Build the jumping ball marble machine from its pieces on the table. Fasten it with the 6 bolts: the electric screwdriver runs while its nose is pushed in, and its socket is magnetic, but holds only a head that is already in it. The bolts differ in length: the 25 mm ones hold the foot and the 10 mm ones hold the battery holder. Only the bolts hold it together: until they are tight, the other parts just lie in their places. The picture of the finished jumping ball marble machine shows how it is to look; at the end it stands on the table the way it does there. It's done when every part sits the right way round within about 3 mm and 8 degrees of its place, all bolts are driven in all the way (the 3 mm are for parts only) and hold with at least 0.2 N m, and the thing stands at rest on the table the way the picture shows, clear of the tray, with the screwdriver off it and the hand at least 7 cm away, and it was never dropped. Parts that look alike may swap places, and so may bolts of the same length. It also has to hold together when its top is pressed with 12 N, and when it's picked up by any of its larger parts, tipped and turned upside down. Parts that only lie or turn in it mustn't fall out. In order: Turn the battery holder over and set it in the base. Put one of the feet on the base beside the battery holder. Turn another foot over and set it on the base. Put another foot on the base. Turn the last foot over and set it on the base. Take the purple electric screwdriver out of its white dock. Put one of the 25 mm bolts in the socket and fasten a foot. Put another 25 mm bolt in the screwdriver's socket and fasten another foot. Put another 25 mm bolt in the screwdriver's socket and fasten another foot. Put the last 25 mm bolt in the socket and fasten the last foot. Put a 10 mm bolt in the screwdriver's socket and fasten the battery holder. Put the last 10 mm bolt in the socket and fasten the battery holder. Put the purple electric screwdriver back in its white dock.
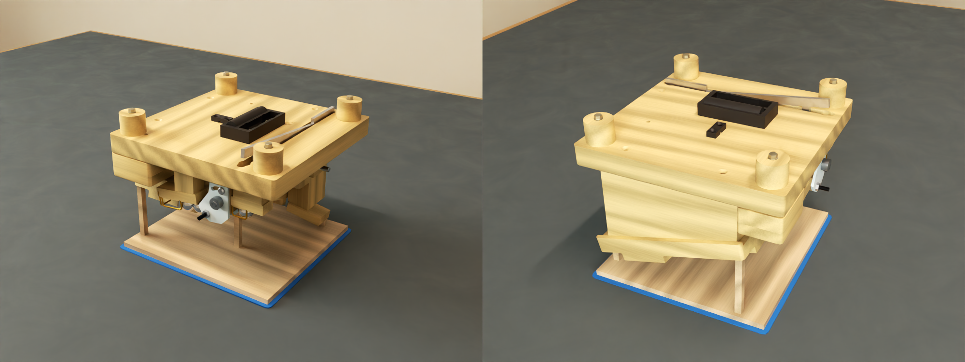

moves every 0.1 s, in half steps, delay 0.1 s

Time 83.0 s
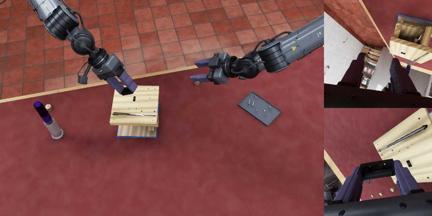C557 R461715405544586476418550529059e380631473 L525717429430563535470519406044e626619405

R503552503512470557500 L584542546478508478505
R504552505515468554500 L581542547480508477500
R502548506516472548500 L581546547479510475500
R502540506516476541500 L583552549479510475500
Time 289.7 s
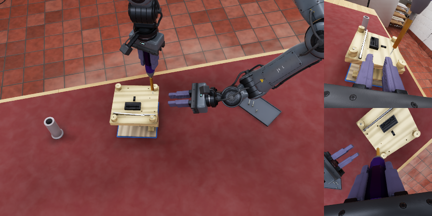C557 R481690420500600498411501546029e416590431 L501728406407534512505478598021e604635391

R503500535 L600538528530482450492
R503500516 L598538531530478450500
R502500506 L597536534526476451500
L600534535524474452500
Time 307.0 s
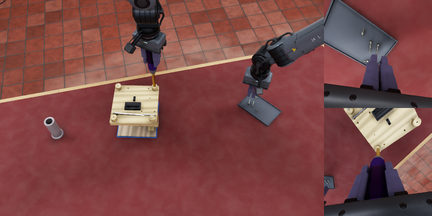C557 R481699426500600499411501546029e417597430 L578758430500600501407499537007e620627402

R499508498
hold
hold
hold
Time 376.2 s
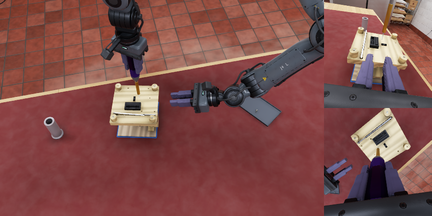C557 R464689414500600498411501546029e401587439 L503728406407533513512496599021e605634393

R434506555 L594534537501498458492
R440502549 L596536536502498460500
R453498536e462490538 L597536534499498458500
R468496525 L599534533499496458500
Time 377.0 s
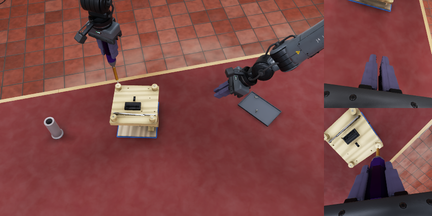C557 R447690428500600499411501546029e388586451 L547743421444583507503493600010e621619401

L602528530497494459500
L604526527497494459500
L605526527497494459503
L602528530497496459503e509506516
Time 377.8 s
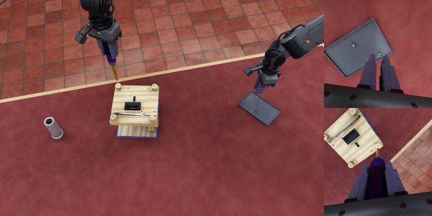C557 R447690428500600499411501546029e388586451 L588755433497600501493499600013e624621405

L512512505
L503504501499500498500
L502500499
L500500500
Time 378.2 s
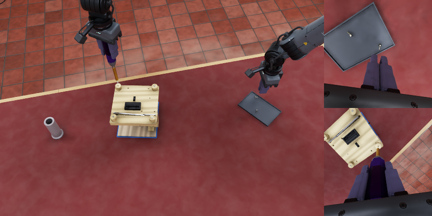C557 R447690428500600499411501546029e388586451 L591757434501600500492500600005e623623405

hold
hold
hold
hold
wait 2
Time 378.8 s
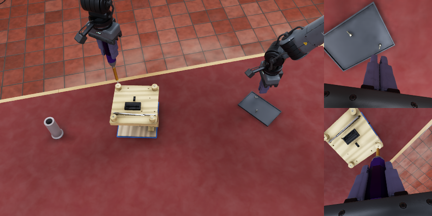C557 R447690428500600499411501546029e388586451 L591758434501600500492500600005e623623405

hold
hold
hold
hold
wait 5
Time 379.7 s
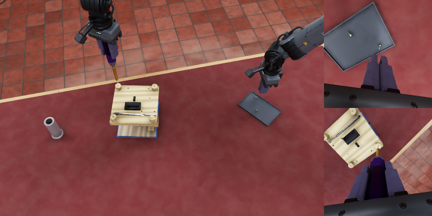C557 R447690428500600499411501546029e388586451 L591758434501600500492500600005e623623405

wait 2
R497500499
R497506499
R497510499
R498512501
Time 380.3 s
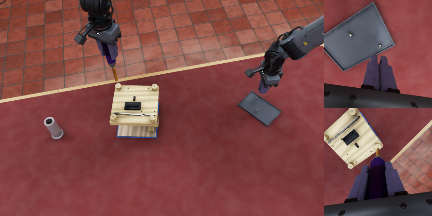C557 R446692428500600499411501546029e387587451 L591758434501600500492500600005e623623405

R498510501
R500506500
hold
hold
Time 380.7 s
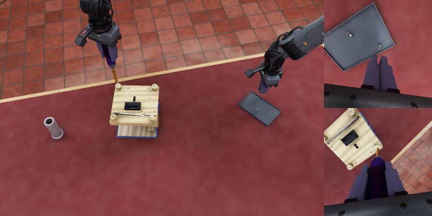C557 R446693428500600499411501546029e387588451 L591758434501600500492500600005e623623405

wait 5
R500500500
R503498501
R503496501
R502494499
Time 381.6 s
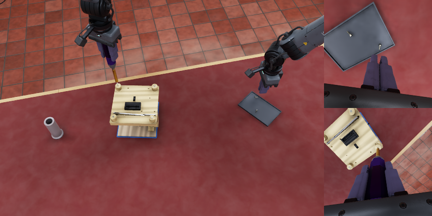C557 R446693428500600499411501546029e388588451 L591758434501600500492500600005e623623405

R499496498
R499502498
R500504500
R500504500
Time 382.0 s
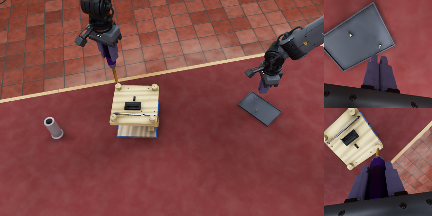C557 R446693428500600499411501546029e388588451 L591757434501600500492500600005e623623405

hold
hold
hold
hold
hold
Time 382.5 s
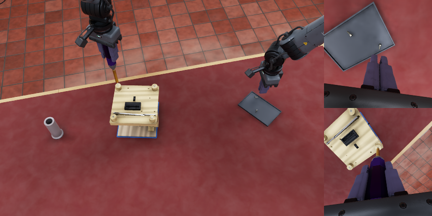C557 R446694428500600499411501546029e388588451 L591758434501600500492500600005e623623405

hold
hold
hold
hold
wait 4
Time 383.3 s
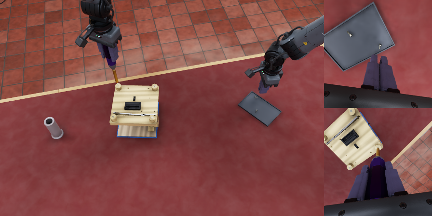C557 R446694428500600499411501546029e388588451 L591758434501600500492500600005e623623405

R500500500
R500504500
R500508500
R500510500
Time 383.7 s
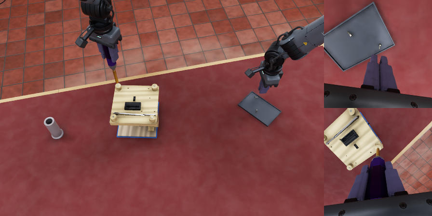C557 R446695428500600499411501546029e388589451 L591758434501600500492500600005e623623405

R501510502
R501510502
R501508502
R500506500
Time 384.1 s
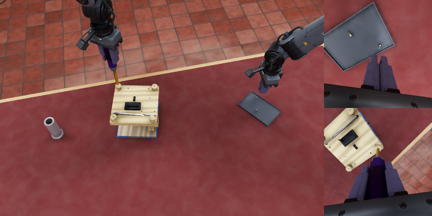C557 R446697428500600499411501546029e388591450 L591758434501600500492500600005e623623405

hold
hold
hold
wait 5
R497500497
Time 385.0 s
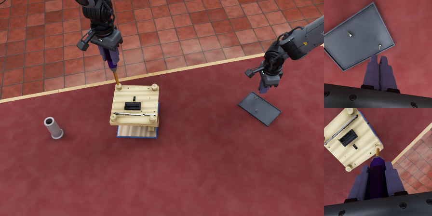C557 R446697428500600499411501546029e388591450 L591758434501600500492500600005e623623405

hold
hold
hold
R503500501
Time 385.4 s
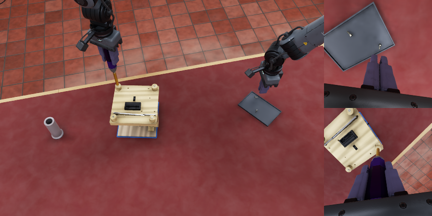C557 R446697428500600499411501546029e388591450 L591758434501600500492500600005e623623405

hold
hold
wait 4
R500502500
R498506501
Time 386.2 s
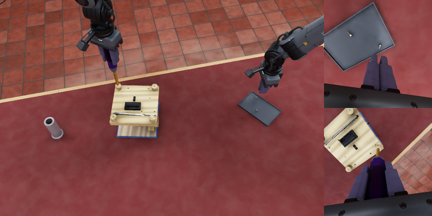C557 R446698428500600499411501546029e388591450 L591758434501600500492500600005e623623405

R498508501
R497508499
hold
R500506500
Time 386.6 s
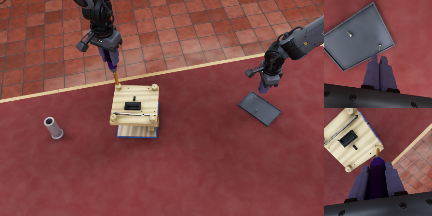C557 R446698428501600499411501546029e388592450 L591758434501600500492500600005e623623405

R501506502
hold
hold
R498506501
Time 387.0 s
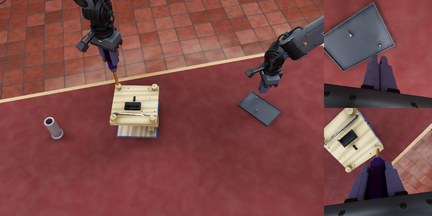C557 R446698428501600499411501546029e388592450 L591758434501600500492500600005e623623405

hold
R500508500
hold
hold
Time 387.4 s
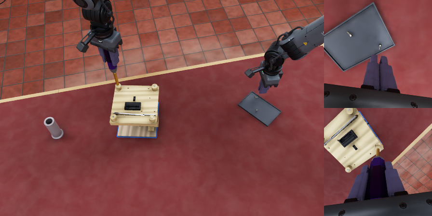C557 R446699428501600499411501546029e388592450 L591758434501600500492500600005e623623405

hold
R500508500
R501508502
hold
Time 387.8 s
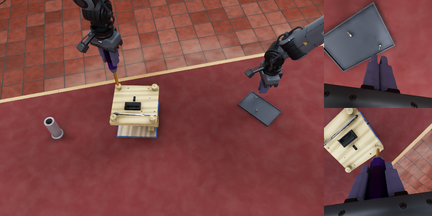C557 R446699428500600499411501546029e388592450 L591758434501600500492500600005e623623405

hold
hold
hold
hold
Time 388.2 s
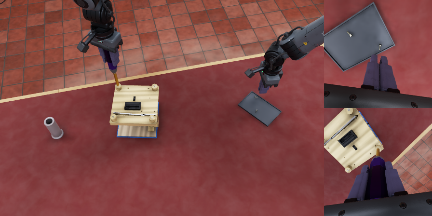C557 R446699428500600499411501546029e388592450 L591758434501600500492500600005e623623405

hold
hold
hold
hold
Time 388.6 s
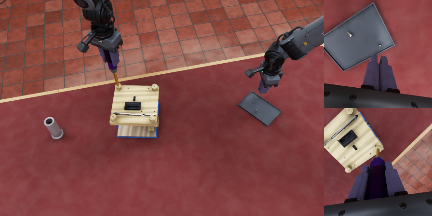C557 R446699428500600499411501546029e388592450 L591758434501600500492500600005e623623405

R498506501
R498508501
hold
hold
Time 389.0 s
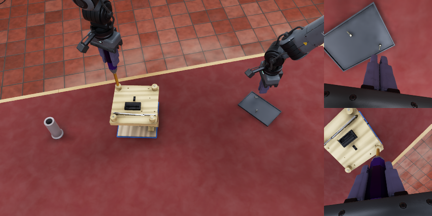C557 R446699428501600499411501546029e388593450 L591758434501600500492500600005e623623405

hold
hold
hold
hold
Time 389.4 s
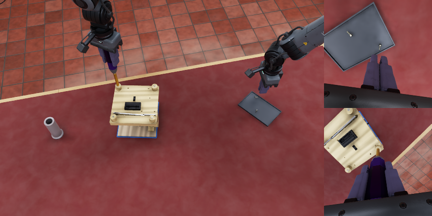C557 R446699428501600499411501546029e388593450 L591758434501600500492500600005e623623405

R500506500
hold
R501506502
hold
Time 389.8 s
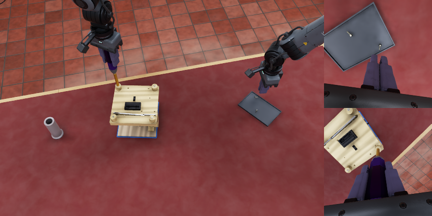C557 R446699428501600499411501546029e388593450 L591758434501600500492500600005e623623405

R500506500
hold
R498506501
R499506503
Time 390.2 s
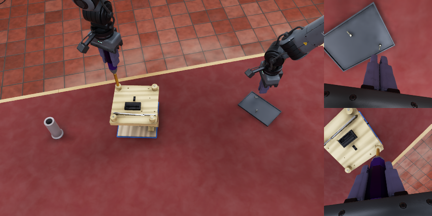C557 R446699428501600499411501546029e388593450 L591758434501600500492500600005e623623405

hold
hold
R500506500
R500508500
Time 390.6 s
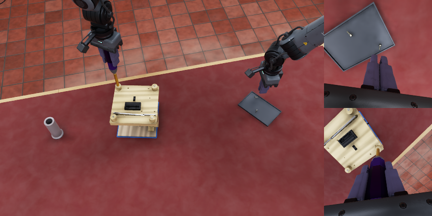C557 R446699428501600499411501546029e388593450 L591758434501600500492500600005e623623405

hold
hold
hold
hold
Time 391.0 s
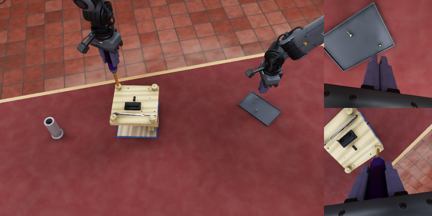C557 R446700428501600499411501546029e388593450 L591758434501600500492500600005e623623405

hold
R500508500
hold
hold
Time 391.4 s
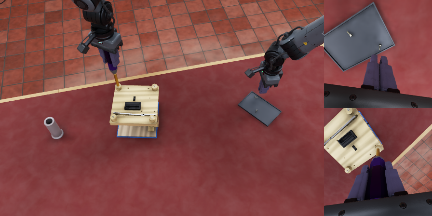C557 R446700428500600499411501546029e388593450 L591758434501600500492500600005e623623405

R499506503
hold
hold
hold
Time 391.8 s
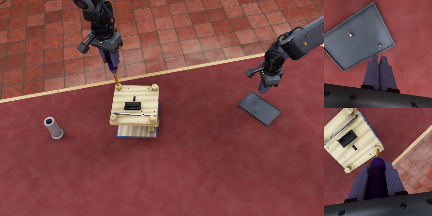C557 R446700428501600499411501546029e388593450 L591758434501600500492500600005e623623405

hold
hold
hold
hold
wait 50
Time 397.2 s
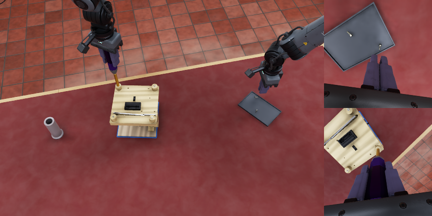C557 R446700428501600499411501546029e388593450 L591758434501600500492500600005e623623405

hold
hold
hold
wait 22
L498502501500498500500
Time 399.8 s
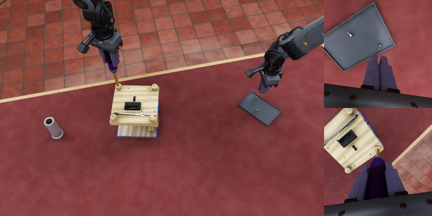C557 R446700428501600499411501546029e388593450 L591758434501600500492500600005e623623405

R501498502 L494508500500490500500
R502488499 L487518498500482500505
R510476492 L480530498500472500500
R524462482 L479538499500468500507
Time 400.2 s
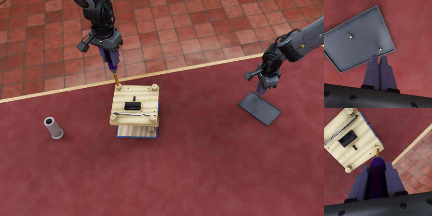C557 R447697428500600499411501546029e389592450 L589761434501600500479500598006e621627405

R539456466e534470470 L482536497500472500500
R552458454 L489530497500480500500
R563462448 L494520496500490500500
R569464446 L496510499
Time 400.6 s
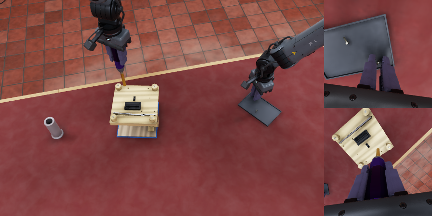C557 R458688418500600499411501546029e398586442 L585768434500600501464500593012e617633405

R576462442 L498504501
R576462442
R567466447e567482468
R551474456
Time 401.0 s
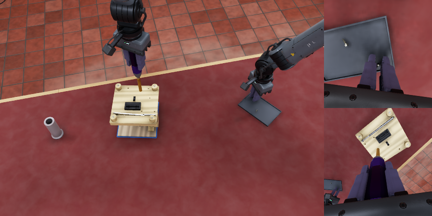C557 R474681406500600499411500546029e413583433 L585769434500600501464500593012e617634405

R532482469
R519490481
R508496493
hold
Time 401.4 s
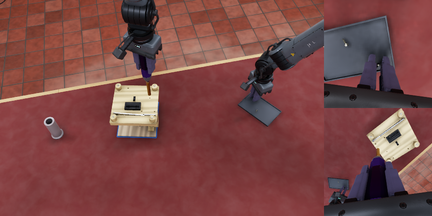C557 R479678402500600499411501546029e418582431 L585769434500600501464500593012e617633405

hold
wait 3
L498502501
L498502501500500500487
hold
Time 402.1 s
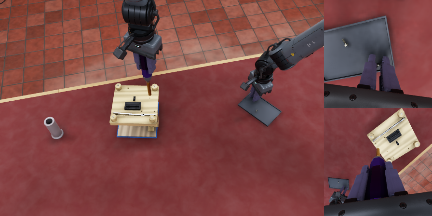C557 R479679402500600499411501546029e418582431 L585769434500600501464499593012e617634405

hold
hold
hold
hold
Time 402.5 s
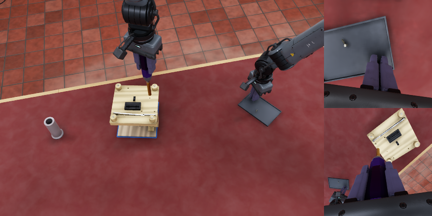C557 R479679402500600499411501546029e418582431 L585769434500600501464499593006e617634405

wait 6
L499496498
L499492498
L494490494
L485490486
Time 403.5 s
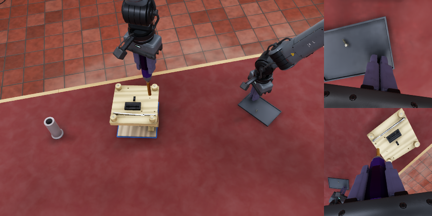C557 R479679402500600499411501546029e418582431 L584767433500600501464499593006e617633404

L481494481
L481502481
L486508488
L492512496500500500515
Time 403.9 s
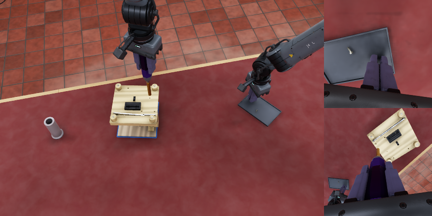C557 R479679402500600499411501546029e418582431 L581767430500600501464500593006e616633403

L498510501500500500508
hold
hold
hold
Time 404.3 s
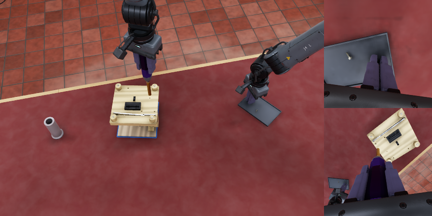C557 R479679402500600499411501546029e418582431 L580769430500600501464499593007e615634403

hold
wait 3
L500498500
L500492500
L503484501
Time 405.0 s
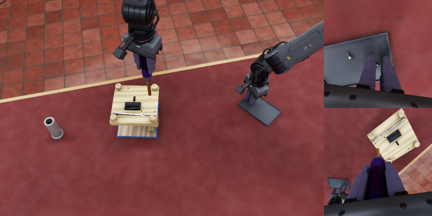C557 R479679402500600499411501546029e418582431 L581768430500600501464499593014e616634403

L507474502
L514470504
L519470506
L519474506
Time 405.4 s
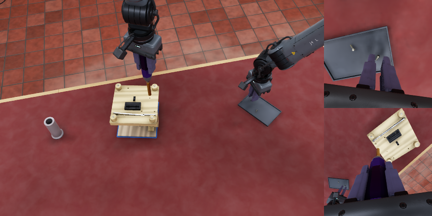C557 R479679402500600499411501546029e418582431 L583762431500600501464499593014e620628404

L516482505
L509492503
L503498503
hold
